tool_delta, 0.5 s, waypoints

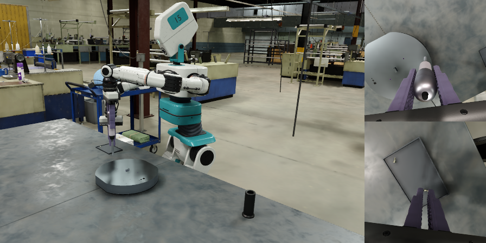R -398 603 1646, 0 100 4, 99 0 15, 10. L -331 404 1365, 0 100 0, -42 0 91, 36. Base. Camera 1409, 1 27 96, 100 -3 0

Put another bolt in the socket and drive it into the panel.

R499506495495502597500 L500500499500500500465 B500500500
